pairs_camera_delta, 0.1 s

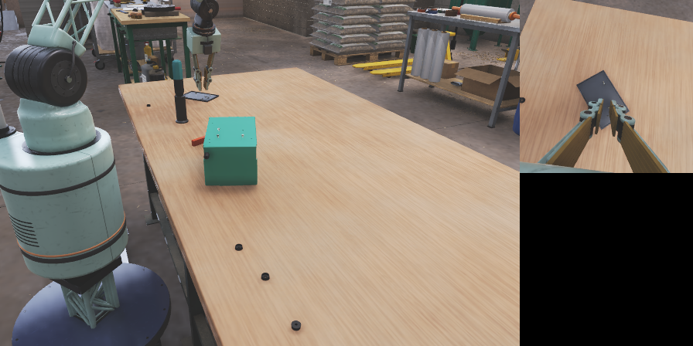R -247 -385 1760, -12 73 68, 91 -19 36, 17. Base. Camera 538, 0 -89 -46

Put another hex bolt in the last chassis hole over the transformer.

position x=+2 y=-2 z=+4 rotation rx=+0.0 ry=-8.7 rz=-4.0 | base forward=+0 left=+0 turn_left=+0.0
